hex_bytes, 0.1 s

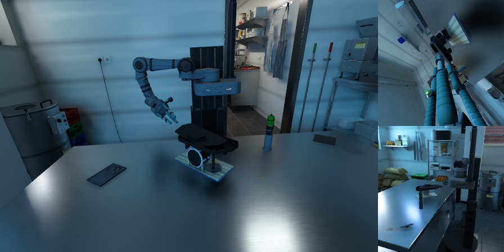R -107 348 969, 55 21 -81, -24 97 9, 32. Base. Camera 512, -2 37 93, 100 5 0

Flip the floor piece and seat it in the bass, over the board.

7568538018BE814887BFF800800800
